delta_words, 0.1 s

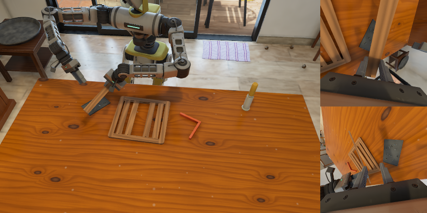R -424 964 988, 49 80 -33, -67 60 45, 36. L -287 1012 991, -52 81 27, -71 -58 39, 31. Base. Camera 1171, 0 77 64, 100 0 0

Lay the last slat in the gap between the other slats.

R left 2 down 33 away 34 tipaway 8 tipleft 12 L right 44 down 23 near 8 tipnear 4 ccw 4 tipright 8 close 31 B500500500
